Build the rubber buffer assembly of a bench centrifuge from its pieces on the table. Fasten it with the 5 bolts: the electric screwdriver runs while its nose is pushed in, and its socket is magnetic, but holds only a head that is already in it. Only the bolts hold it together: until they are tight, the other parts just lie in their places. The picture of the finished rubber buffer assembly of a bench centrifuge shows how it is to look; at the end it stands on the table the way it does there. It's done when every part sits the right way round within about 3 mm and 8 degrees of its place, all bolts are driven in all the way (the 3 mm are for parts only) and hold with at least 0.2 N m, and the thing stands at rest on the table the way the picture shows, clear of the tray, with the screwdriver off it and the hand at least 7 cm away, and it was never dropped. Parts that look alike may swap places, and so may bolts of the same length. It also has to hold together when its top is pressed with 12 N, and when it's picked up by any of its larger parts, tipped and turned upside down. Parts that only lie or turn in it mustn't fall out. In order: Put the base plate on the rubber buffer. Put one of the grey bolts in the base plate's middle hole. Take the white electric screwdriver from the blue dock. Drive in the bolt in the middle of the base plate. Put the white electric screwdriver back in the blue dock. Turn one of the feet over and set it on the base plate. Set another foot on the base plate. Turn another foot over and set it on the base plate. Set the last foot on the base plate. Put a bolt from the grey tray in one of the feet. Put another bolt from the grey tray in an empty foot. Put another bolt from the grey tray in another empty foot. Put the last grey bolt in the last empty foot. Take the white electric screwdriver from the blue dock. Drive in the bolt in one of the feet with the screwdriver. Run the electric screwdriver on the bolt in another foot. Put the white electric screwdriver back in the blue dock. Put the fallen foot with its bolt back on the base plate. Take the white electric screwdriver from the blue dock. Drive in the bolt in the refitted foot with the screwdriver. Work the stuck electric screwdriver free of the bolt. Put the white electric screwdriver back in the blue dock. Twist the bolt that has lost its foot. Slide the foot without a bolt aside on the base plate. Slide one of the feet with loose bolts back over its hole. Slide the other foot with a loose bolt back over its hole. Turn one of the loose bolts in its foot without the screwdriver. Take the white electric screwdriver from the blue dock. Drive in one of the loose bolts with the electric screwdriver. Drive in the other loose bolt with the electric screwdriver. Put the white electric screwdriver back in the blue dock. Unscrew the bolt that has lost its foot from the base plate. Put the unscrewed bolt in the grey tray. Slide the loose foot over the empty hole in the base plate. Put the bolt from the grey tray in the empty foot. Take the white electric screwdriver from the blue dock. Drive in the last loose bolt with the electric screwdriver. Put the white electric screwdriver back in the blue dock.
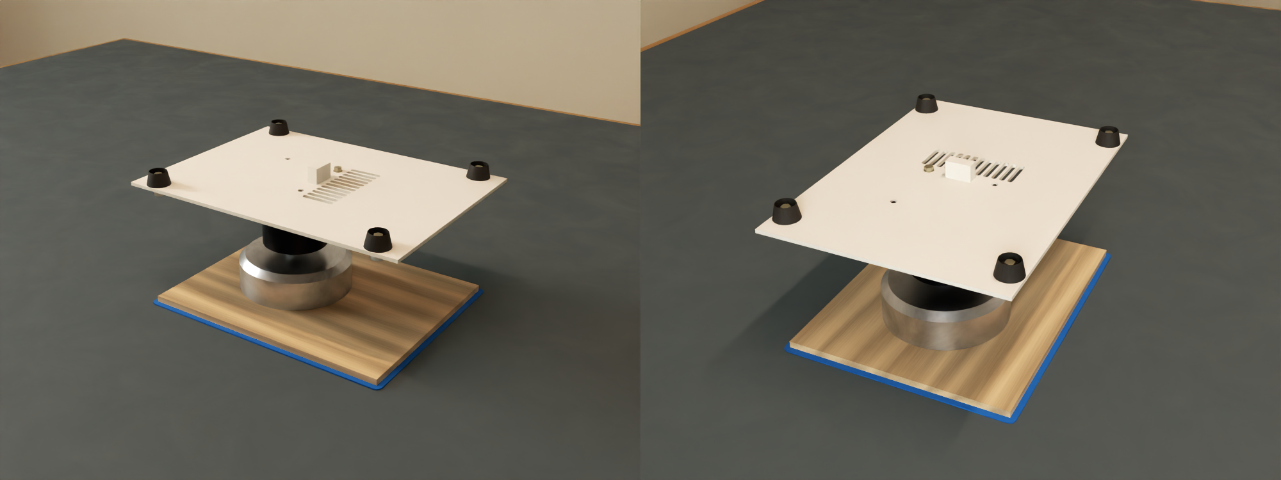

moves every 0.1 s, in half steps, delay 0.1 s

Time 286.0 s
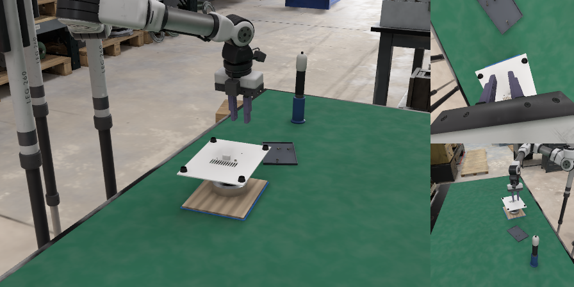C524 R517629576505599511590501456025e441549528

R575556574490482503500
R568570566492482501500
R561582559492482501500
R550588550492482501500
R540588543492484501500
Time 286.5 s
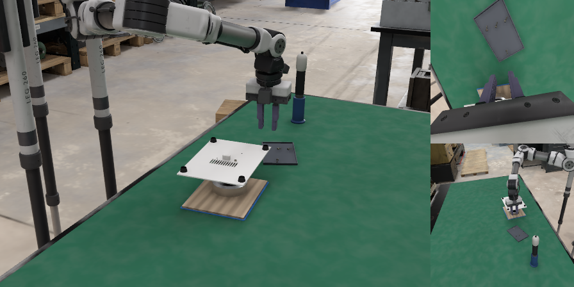C524 R534646594500600504596501471025e468559540

R531582531494486501500
R523572522496490499500
R515554514498494499500
R508534506498496499500
R503516500
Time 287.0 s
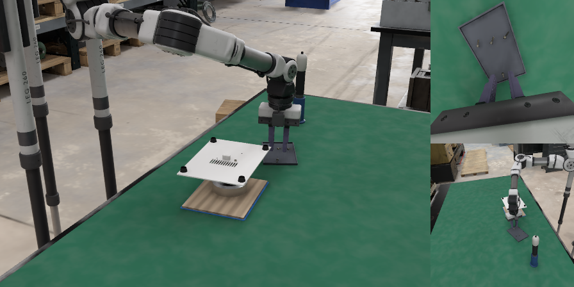C524 R540663600499600500598501480025e477569547

R500504500
hold
hold
R500500500
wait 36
R500498503500494500500
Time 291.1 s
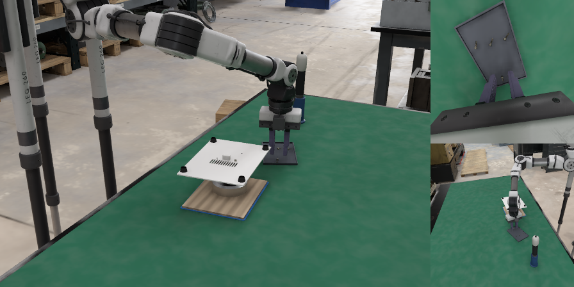C524 R540665600500600500598500481025e478569547

R501496506500484500500
R500494510500468500500
R500494513500452500500
R499492514500434500500
R500494517500420500500
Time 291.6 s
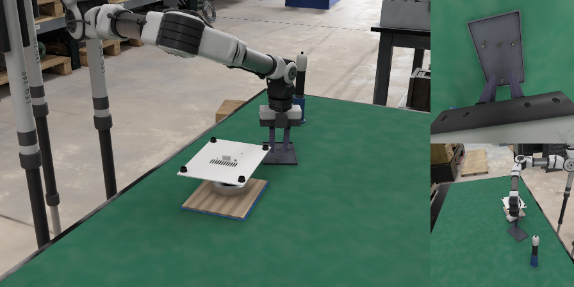C524 R540663603500600500599500513025e478568548

R500496517500410500500
R501498518500406500500
R500498517500404500500
R498500519500404500500
R500500520500404500500
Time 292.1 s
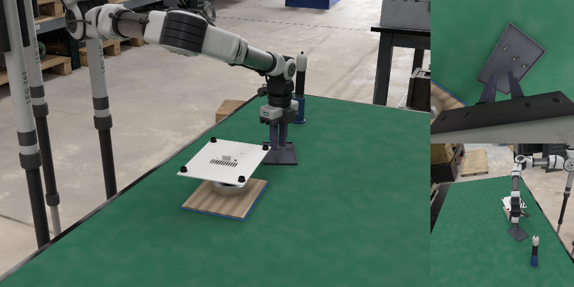C524 R540663607500600500560500580025e480568549

R502500521500404500500
R502500521500404500500
R501502518498406499500
R501506518498408499500
R500508517499410502500
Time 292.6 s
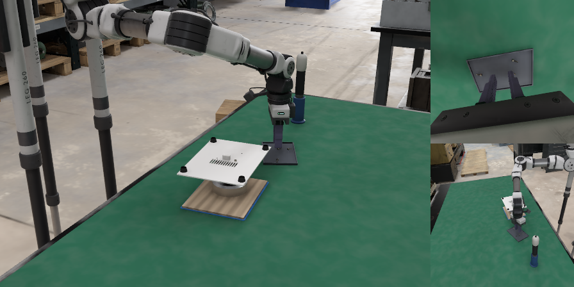C524 R540663612501600500482501598025e482569552

R500510517499420502500
R501508516500434500500
R502508511500454500500
R500508507500472500500
R499506504500486500500
